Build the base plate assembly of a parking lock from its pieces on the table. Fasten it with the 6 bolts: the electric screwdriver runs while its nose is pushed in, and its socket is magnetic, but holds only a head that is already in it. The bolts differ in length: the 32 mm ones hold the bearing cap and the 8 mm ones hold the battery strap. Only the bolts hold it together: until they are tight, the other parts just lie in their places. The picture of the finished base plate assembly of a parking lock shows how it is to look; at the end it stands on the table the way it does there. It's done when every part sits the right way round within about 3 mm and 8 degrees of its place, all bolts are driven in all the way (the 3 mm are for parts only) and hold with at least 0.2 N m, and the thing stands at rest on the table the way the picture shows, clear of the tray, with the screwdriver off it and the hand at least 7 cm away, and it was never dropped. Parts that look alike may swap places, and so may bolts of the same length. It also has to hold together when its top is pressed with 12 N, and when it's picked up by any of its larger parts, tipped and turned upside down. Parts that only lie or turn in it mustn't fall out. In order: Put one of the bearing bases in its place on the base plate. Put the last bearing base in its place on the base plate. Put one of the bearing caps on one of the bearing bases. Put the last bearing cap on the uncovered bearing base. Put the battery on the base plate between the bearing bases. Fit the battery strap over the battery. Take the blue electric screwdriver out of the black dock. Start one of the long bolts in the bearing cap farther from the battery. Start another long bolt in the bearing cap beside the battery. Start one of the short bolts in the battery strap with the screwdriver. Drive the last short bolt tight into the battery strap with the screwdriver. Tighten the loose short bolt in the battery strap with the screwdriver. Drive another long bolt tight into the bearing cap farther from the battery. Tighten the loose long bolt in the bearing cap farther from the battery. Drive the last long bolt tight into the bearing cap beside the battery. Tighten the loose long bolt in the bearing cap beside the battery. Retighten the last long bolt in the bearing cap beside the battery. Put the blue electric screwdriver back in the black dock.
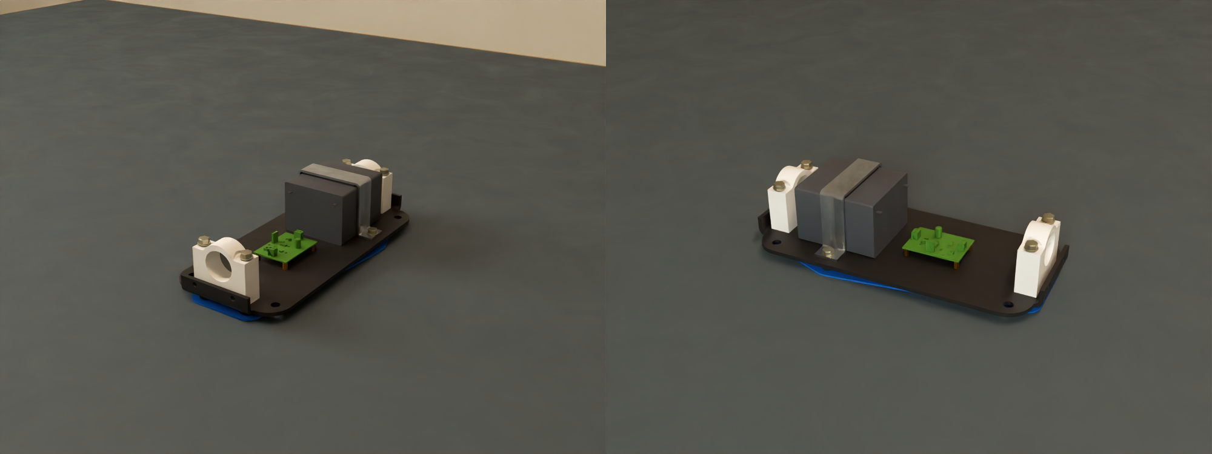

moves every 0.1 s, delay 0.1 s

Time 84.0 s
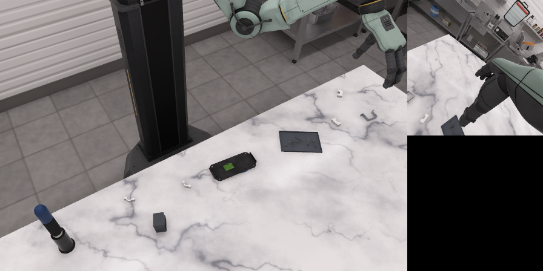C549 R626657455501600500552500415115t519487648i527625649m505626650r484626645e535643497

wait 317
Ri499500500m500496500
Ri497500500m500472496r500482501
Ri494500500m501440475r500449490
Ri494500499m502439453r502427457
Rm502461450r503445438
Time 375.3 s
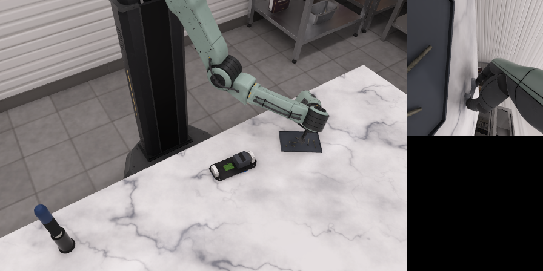C549 R611741493566562543447498585026t519525649i519587650m508554575r487551567e519690488

Rt500494500i500507500m500499506r500498506
Ri500505500m500499507
Rt500498500m500500507r500499506
Rm500500507r500499507
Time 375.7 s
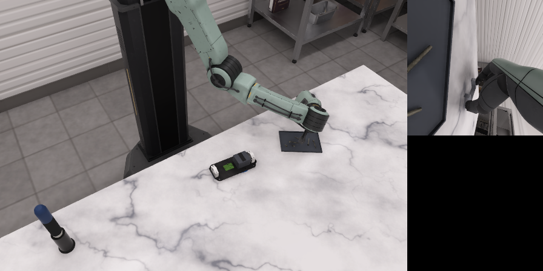C549 R611741493566562543447498585034t519519649i519593650m508553580r487549572e519690488

Rm500499506
Rm500499505
hold
Rr500500501
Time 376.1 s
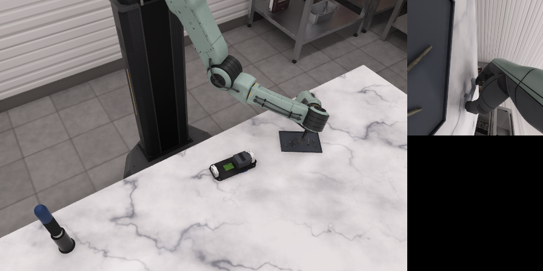C549 R611741493566562543447498585034t519519649i519593650m508552589r487548579e519690488

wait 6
R500497500
R500489501500501500500
R501484501500504501500
R500487502501511501500
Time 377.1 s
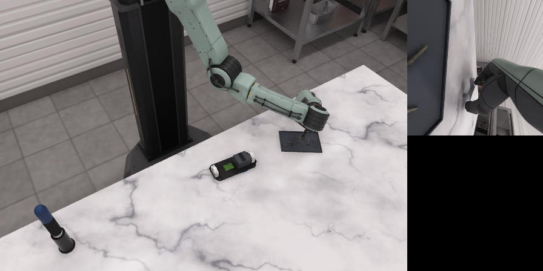C549 R611739494566562542447498585034t519519649i519593650m508552589r487548580e518690488

R499493502501516500500
R498495502501518500500
R498495502501518500500t500498500i500502500
R499496503501518500500
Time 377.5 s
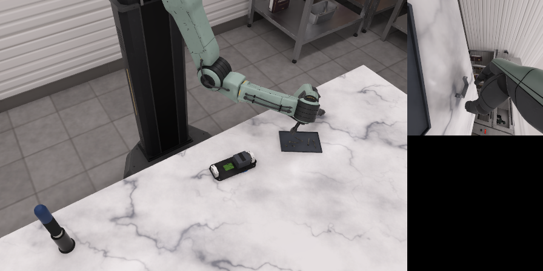C549 R611735494573563528466497594034t519519649i519593650m508552589r487548580e509695494

R500496503501518500500
R500497503501518499500
R499497503501518499500
R499497503501518500500
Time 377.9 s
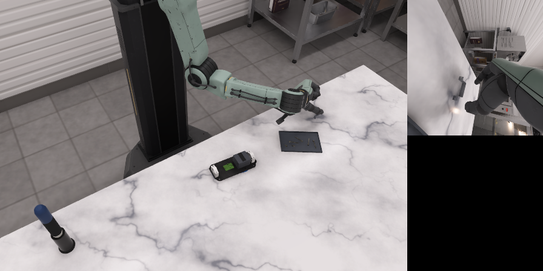C549 R611733494577563508493495600037t519517649i519595650m508552589r487548580e497700501

R500496502501518500500
R500497503501518500500
R500497503501518500500
R500497503501518500500
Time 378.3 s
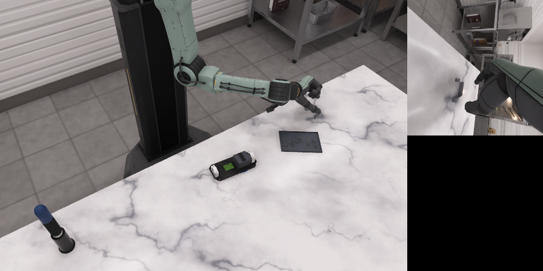C549 R611732494576564488521494598037t519517649i519595650m508552589r487548580e487702508

R500497502501518500500
R500497502501518500500
R501497502500517500500
R501497503500517500500
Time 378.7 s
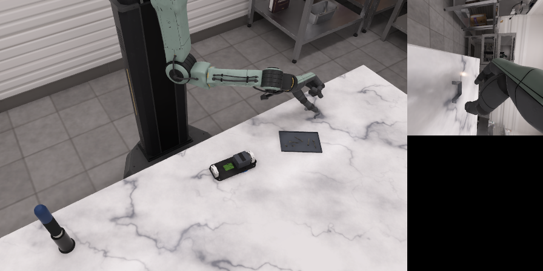C549 R611731494569565469547492588037t519517649i519595650m508552589r487548580e479703512

R501497503500518500500
R501497502501517500500
R501497502501516500500
R502497502500516500500
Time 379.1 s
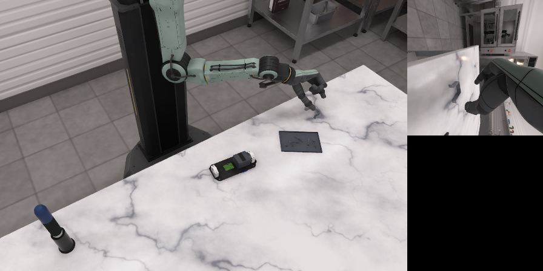C549 R611729495558566452568492572037t519517649i519595650m508552589r487548580e476703514

R502497502500516500500
R502497502501516500500
R502498502501517500500
R502497502501517501500
